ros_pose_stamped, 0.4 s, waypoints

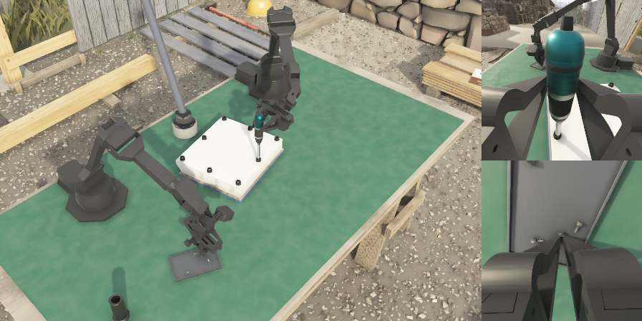R 512 -379 16, 0 0 -100, -99 12 0, 3. L 383 17 214, 1 -97 -23, -100 -1 0, 31. Camera 1256 -977 1271, -51 53 -67, 73 69 -1
right_pose: {position: {x: 0.5119, y: -0.3792, z: 0.0161}, orientation: {x: 0.665, y: -0.747, z: 0.000, w: 0.001}}
right_gripper: {position: 0.0029}
left_pose: {position: {x: 0.3830, y: 0.0171, z: 0.2137}, orientation: {x: 0.557, y: -0.551, z: 0.441, w: 0.438}}
left_gripper: {position: 0.0307}

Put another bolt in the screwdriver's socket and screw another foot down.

right_pose: {position: {x: 0.5122, y: -0.3794, z: 0.0150}, orientation: {x: 0.665, y: -0.747, z: -0.001, w: 0.000}}
right_gripper: {position: 0.0000}
left_pose: {position: {x: 0.3830, y: 0.0175, z: 0.2133}, orientation: {x: 0.555, y: -0.552, z: 0.442, w: 0.439}}
left_gripper: {position: 0.0267}
